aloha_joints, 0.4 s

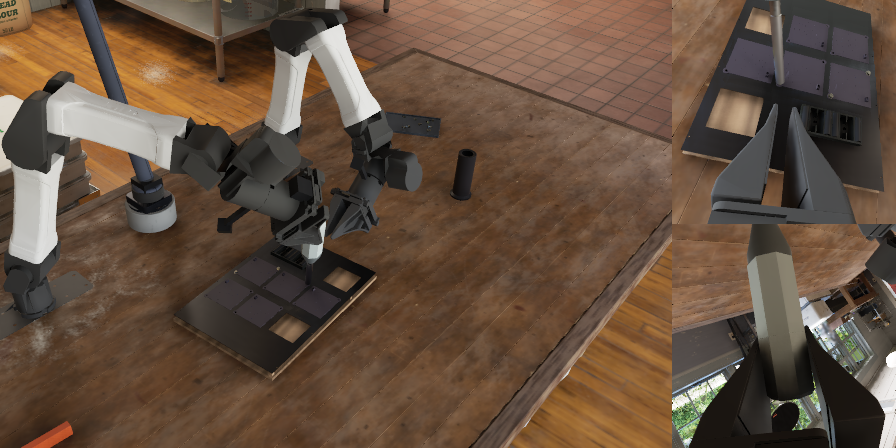R joints 30 16 85 29 62 6, 441 14 194, 35 75 -57, -69 61 38, 34. L joints -1 11 132 23 31 107, 372 138 86, 15 -85 -50, -99 -17 0, 12. Camera 1034 -653 883, -51 62 -60, 75 66 4
[-0.018, 0.183, 2.308, 0.394, 0.548, 1.868, 0.16, 0.516, 0.279, 1.486, 0.506, 1.073, 0.097, 0.45]

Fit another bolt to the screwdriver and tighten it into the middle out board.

[-0.018, 0.183, 2.308, 0.394, 0.548, 1.868, 0.16, 0.451, 0.330, 1.457, 0.509, 0.967, 0.127, 0.32]
